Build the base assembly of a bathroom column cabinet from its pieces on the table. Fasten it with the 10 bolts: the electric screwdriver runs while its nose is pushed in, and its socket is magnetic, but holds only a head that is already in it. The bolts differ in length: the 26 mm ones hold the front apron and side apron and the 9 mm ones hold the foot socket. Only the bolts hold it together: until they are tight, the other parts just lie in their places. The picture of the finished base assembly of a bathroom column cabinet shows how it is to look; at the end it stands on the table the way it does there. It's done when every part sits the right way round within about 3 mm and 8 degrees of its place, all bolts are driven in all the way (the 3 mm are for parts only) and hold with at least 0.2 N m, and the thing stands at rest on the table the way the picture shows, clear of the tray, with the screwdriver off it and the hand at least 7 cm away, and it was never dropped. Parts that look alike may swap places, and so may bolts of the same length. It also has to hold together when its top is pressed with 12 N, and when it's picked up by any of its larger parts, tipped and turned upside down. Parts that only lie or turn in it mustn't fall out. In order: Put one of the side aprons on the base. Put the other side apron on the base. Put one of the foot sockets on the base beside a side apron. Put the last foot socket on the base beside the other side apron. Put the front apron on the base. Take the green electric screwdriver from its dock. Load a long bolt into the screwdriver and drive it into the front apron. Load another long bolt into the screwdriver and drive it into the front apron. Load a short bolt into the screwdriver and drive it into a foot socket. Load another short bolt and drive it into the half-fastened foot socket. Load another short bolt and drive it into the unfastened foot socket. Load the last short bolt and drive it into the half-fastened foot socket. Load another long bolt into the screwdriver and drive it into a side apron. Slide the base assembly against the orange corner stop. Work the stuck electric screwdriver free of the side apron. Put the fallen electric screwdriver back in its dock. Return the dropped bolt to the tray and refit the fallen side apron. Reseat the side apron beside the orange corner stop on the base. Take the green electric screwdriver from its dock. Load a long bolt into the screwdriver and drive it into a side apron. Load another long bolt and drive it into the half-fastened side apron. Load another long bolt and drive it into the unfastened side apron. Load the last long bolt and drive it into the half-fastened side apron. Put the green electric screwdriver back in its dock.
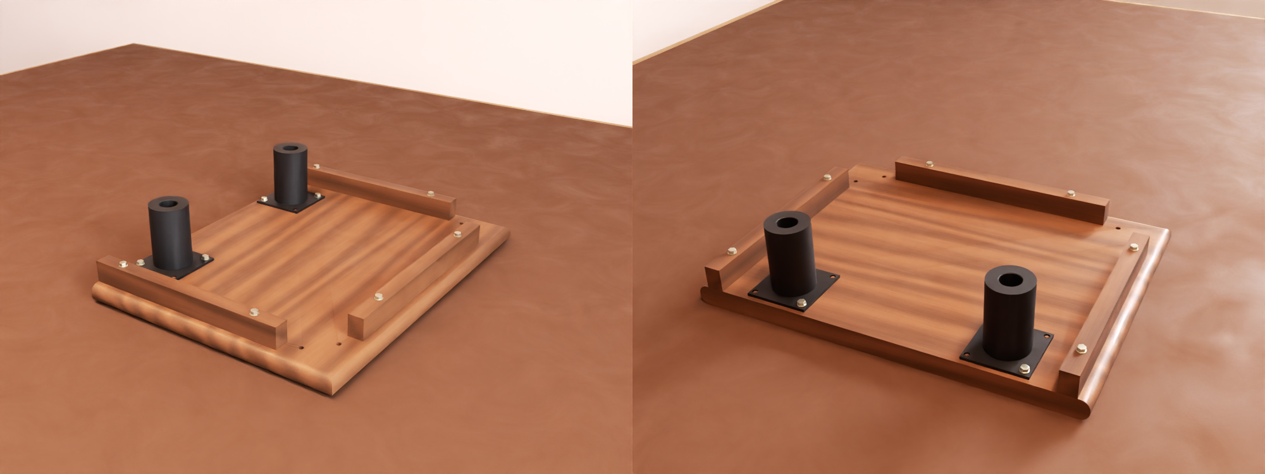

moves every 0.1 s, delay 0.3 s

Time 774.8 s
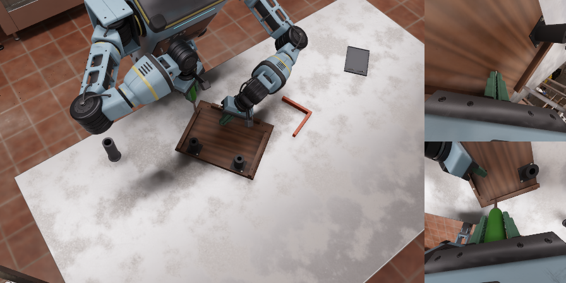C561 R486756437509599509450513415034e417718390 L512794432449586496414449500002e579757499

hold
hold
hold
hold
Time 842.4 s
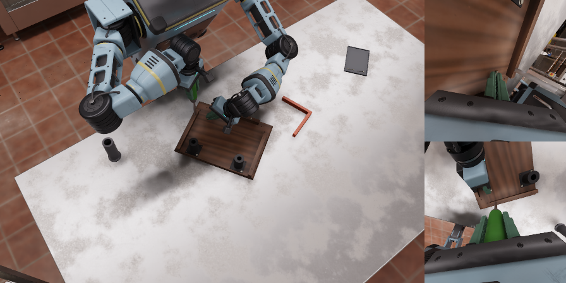C561 R487757439507600499457502410033e425716390 L499795439442577526429436529002e570760491

hold
hold
hold
hold
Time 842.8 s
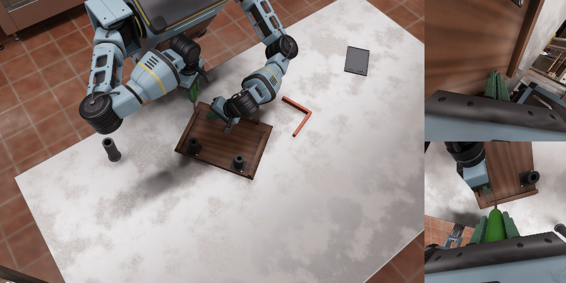C561 R487757439508600499458503409033e424716390 L499795439442577526429436529002e570760491

hold
hold
hold
hold
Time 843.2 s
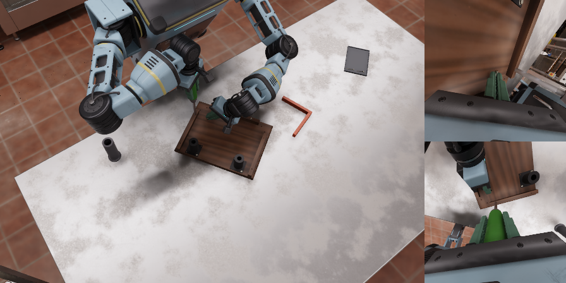C561 R487757439508600499458503409033e424716390 L499795439442577526429436529002e570760491

R501513501504499499500 L502520501
hold
hold
hold
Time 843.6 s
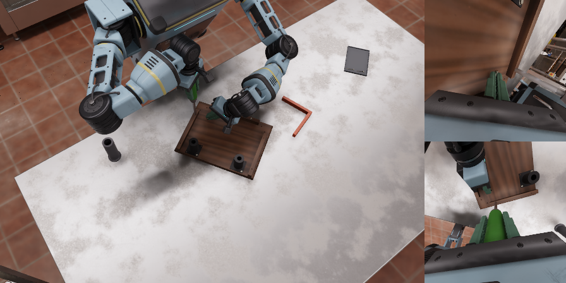C561 R487757439508600499458502409033e424716390 L499795439442577526429436529002e570760491

hold
hold
hold
hold
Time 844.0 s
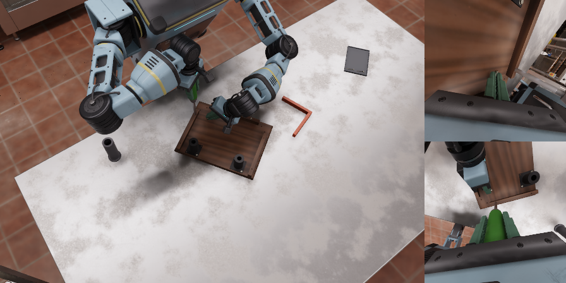C561 R487757439508600499458502409033e424716390 L499795439442577526429436529002e570760491

hold
hold
hold
hold
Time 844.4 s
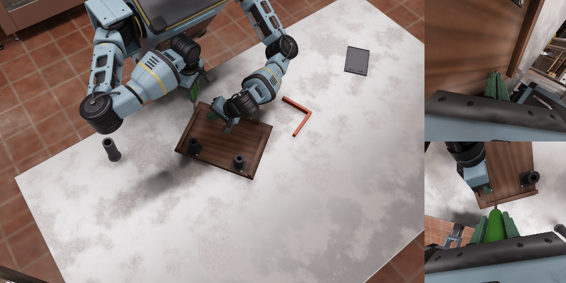C561 R487757439508600499458502409033e425716390 L499795439442577526429436529002e570760491

hold
hold
R499512499505500498500
R499512498507500497500
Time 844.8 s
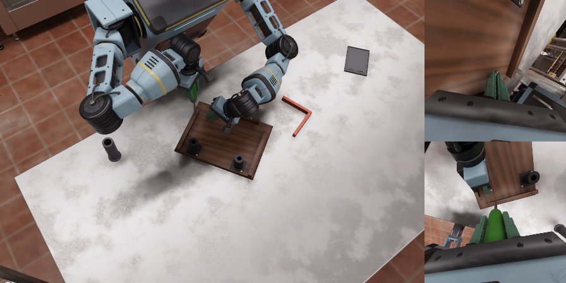C561 R487757439508600499458502409033e424716390 L499795439442577526429436529002e570760491

R498512497
R498512496508499497500
R498512495509499497500
R498512496
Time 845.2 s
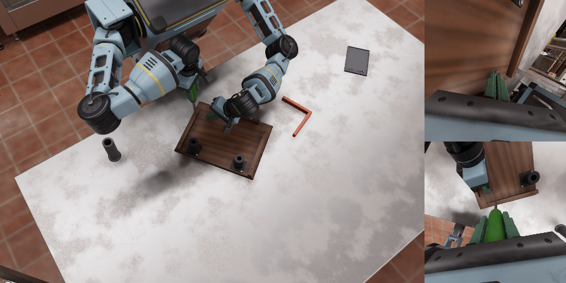C561 R486757438509600501458504409033e422717390 L499795439442577526429436529002e570760491

R498512496508500497500 L502521501
hold
R499512497
hold
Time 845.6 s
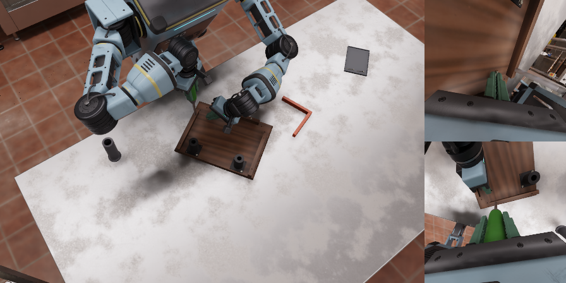C561 R486757438510600502458506409033e420718390 L499795439441577526429436530002e570760491

hold
hold
hold
hold
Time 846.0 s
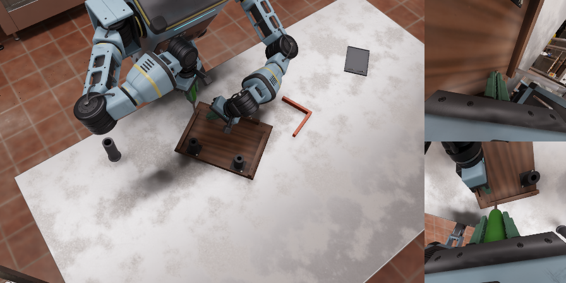C561 R486757438510599502458506409033e420718390 L499795439441577526429436529002e570760491

hold
hold
hold
R499512496
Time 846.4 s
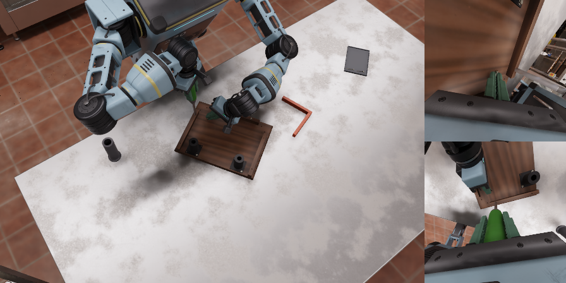C561 R486757438510599502458506409033e420718390 L499795439441577526429436529002e570760491

R499512495509499497500
R498512494510499497500
R498512493511500497500
R498512492512500497500
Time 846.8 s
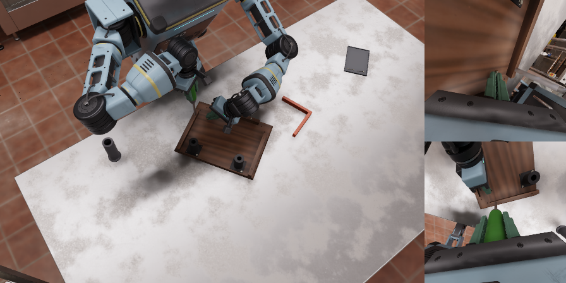C561 R486757438510599503459507409033e419718390 L499795439441577525429436530002e570760491

R498512491512499496500
R498512491512499496500
hold
L502522501
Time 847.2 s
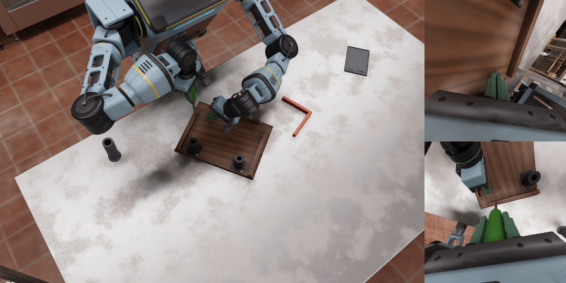C561 R486757437511599505459509409034e417719390 L499795439441577525429436530002e569760491

hold
hold
hold
R499511491510500498500
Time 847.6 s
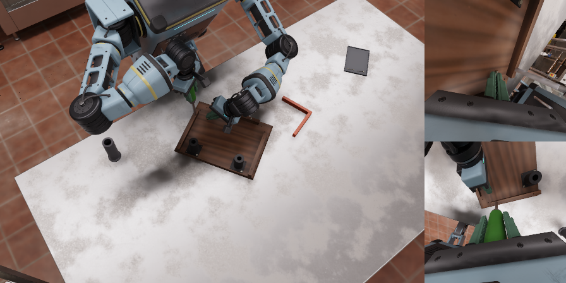C561 R486757437512599506459511409034e416719390 L499795439441577525429436530002e569760491

hold
hold
hold
hold
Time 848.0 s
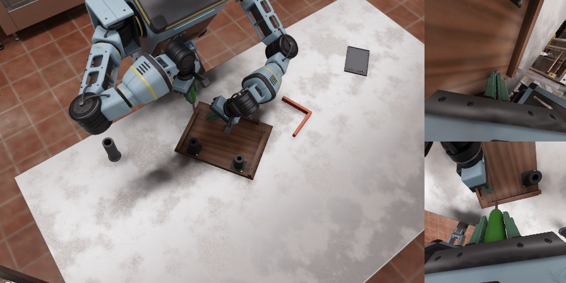C561 R486757437512599506459511410035e416719390 L499795439441577525429436530002e569760491

hold
hold
R498511489511499497500
R498511488512499497500
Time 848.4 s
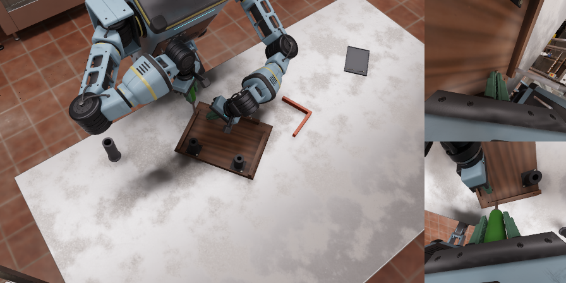C561 R486757437512599506459511410035e416719390 L499795439441577525429436530002e569760491

R498512488512500497500
R497512487513500497500
R497513486
R501502495502500499500 L501502496501500500500
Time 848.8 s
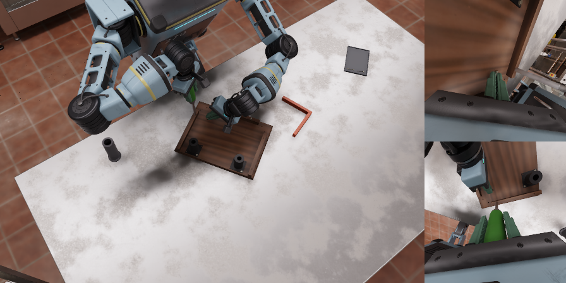C561 R485757437513599507459512410035e415720391 L499795439441577525429436530002e569760491

hold
hold
R499506498
hold
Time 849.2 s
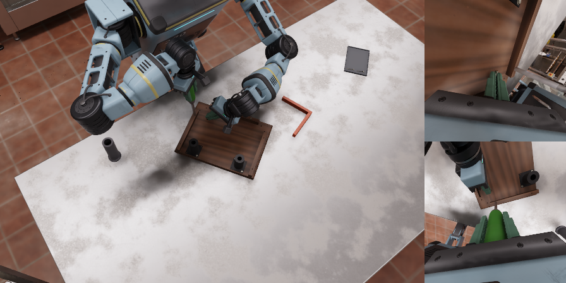C561 R486757436510599503458507409033e418717390 L499794438440576525430435529002e569760491

R499505498
hold
hold
R500506499
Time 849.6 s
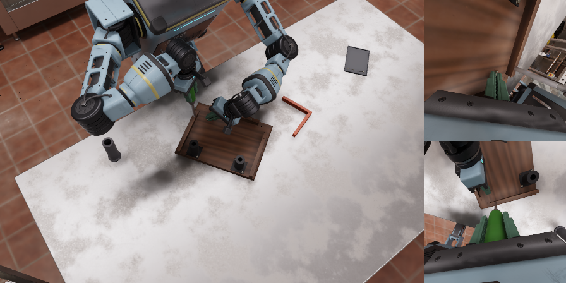C561 R486756436511599503459507409033e418718390 L499794438440576525430435530002e569760491

hold
hold
hold
hold
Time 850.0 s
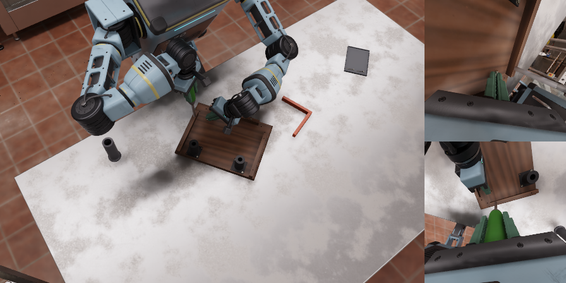C561 R486756436510599503458507409033e418718390 L499794438440576525430435530002e569760491

hold
hold
hold
hold
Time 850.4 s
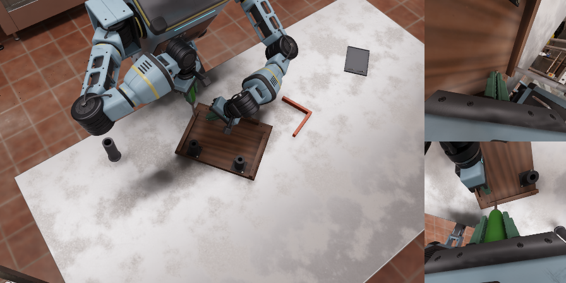C561 R486756436510599503458507409033e418718390 L499794438440576525430435530002e569760491

hold
hold
hold
hold
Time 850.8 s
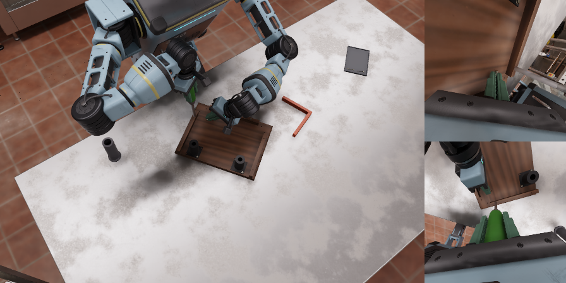C561 R486757436510599503458507409033e418718390 L499794438440576525430435530002e569760491

hold
hold
hold
hold
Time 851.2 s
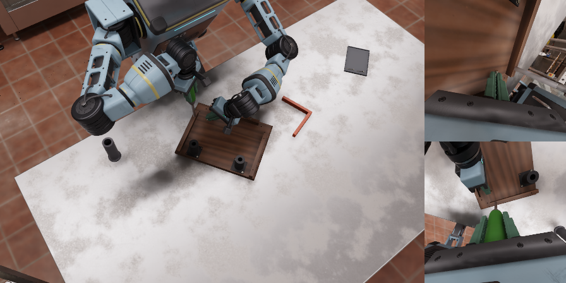C561 R486757436510599503458507409033e418717390 L499794438440576525430435530002e569760491

hold
hold
hold
hold
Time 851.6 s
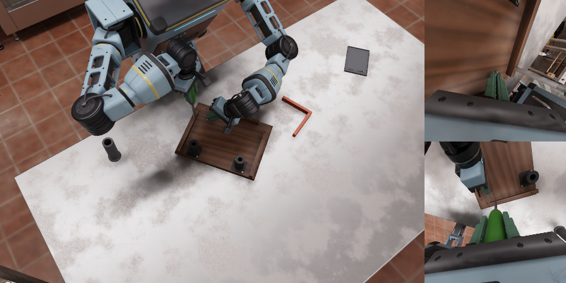C561 R486757436510599503458507409033e418718390 L499794438440576525430435530002e569760491

hold
hold
hold
hold
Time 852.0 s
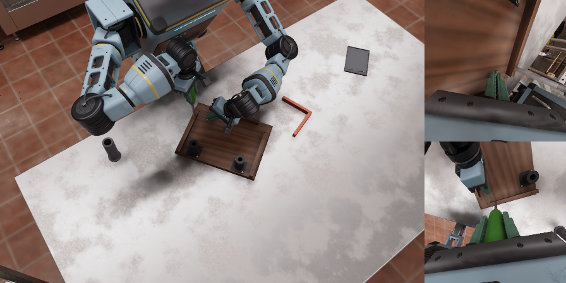C561 R486757436510599503458507409033e418718390 L499794438440576525430435530002e569760491

hold
hold
hold
hold
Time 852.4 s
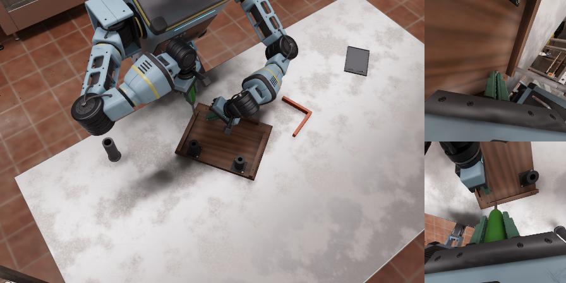C561 R486757436510599503458507409033e418717390 L499794438440576525430435530002e569760491

hold
hold
hold
hold
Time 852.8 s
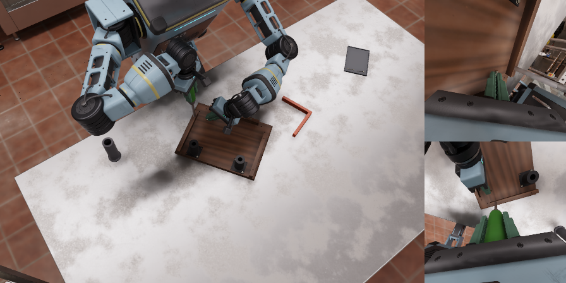C561 R486757436510599503458507409033e418718390 L499794438440576525430435530002e569760491

hold
hold
hold
hold
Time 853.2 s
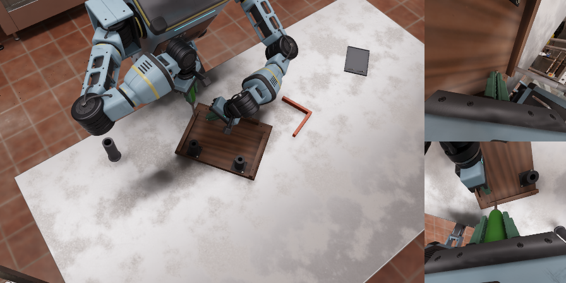C561 R486757436510599503458507409033e418718390 L499794438440576525430435530002e569760491

hold
hold
hold
hold
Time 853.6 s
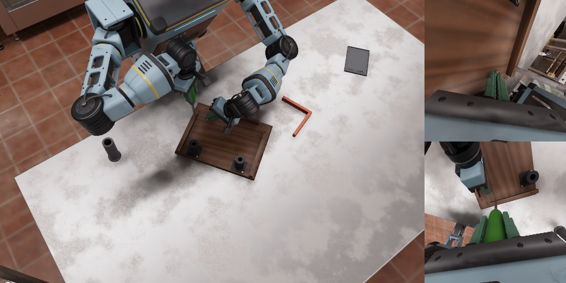C561 R486757436510599503458507409033e418718390 L499794438440576525430435530002e569760491

hold
hold
hold
hold
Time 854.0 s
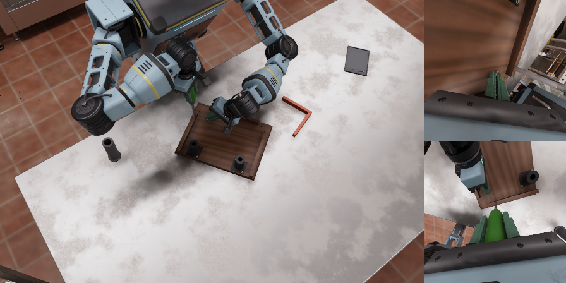C561 R486757436510599503458507409033e418718390 L499794438440576525430435530002e569760491

R499505499505500498500
R500505499504500499500
R500505500503500500500
R499505500502500501500
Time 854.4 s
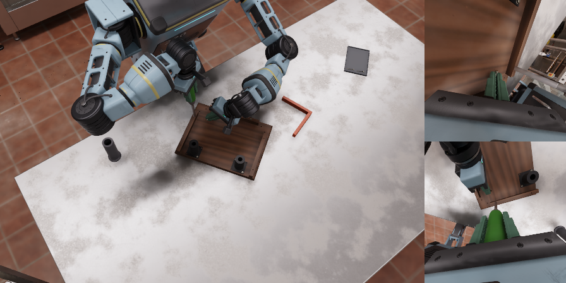C561 R486757436510599502458506409033e418717390 L499794438440576525430435530002e569760491

R499505500502500501500
R499505500502500501500
hold
hold
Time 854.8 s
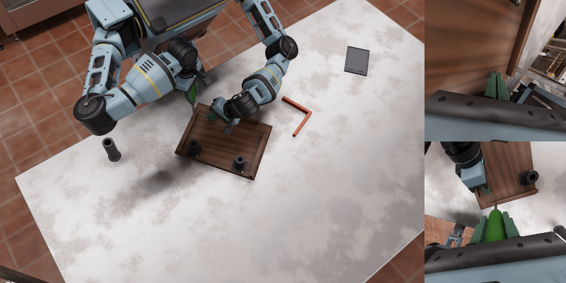C561 R486757436509600501458505409033e420717390 L499794438440576525430435530002e569760491

hold
hold
hold
hold
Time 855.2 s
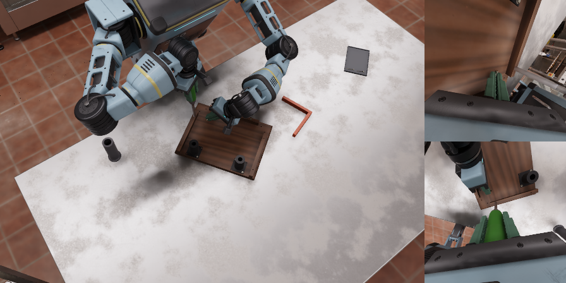C561 R486757436509600501458505409033e421717390 L499794438440576525430435530002e569760491

hold
hold
hold
hold
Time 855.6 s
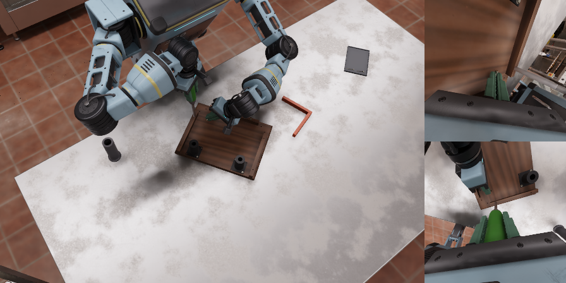C561 R486757436509600501458505409033e421717390 L499794438440576525430435530002e569760491

hold
hold
hold
hold
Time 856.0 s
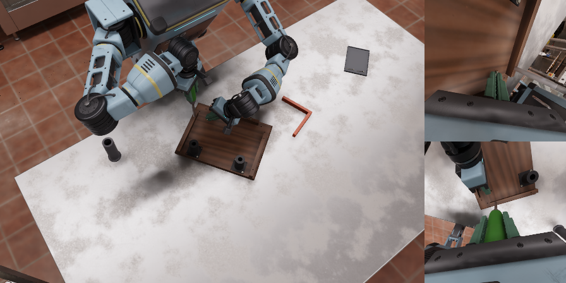C561 R486757436509600501458505409033e421717390 L499794438440576525430435530002e569760491

hold
hold
hold
hold
